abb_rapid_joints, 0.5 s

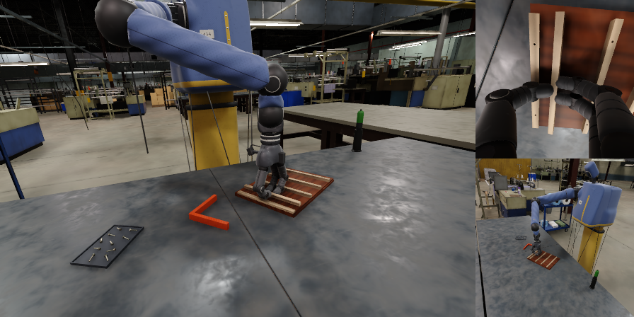R joints 77 17 -108 86 -68 -12 38, 737 -7 20, 1 -2 -100, -52 86 -2, 1, tips 0 -13 158, 15 10 160, -15 10 159. Torso joints 839. Base. Camera 1343 -292 374, -91 27 -31, 30 95 -6
MoveAbsJ [76.9,17.3,-108.1,86.4,-68.1,-12.4,37.8], vmax, fine, tool0;
g_MoveTo 1.1;
Set_thumb [0.0,-13.5,157.9];
Set_index [15.2,10.3,159.7];
Set_middle [-15.2,10.0,159.5];
Set_torso [839.3];
Set_base [0.0,0.0,0.0];

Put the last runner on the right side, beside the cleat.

MoveAbsJ [76.6,17.3,-108.2,86.0,-67.8,-12.6,37.5], vmax, fine, tool0;
g_MoveTo 0.0;
Set_thumb [0.0,-11.9,157.1];
Set_index [15.2,8.3,158.7];
Set_middle [-15.2,8.8,158.6];
